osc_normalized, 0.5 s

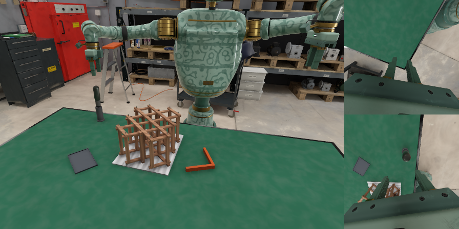R 160 -627 320, 4 0 -100, -100 3 -4, 70. L 464 335 447, 0 0 -100, -100 5 0, 26. Base. Camera 1241 -232 628, -88 2 -47, 2 100 2

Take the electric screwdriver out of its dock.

[-0.152, -0.157, -0.362, 0.009, 0.038, -0.067, -0.28, 0.000, 0.000, 0.000, 0.000, 0.000, 0.000, 0.52, 0.000, 0.000, 0.000]
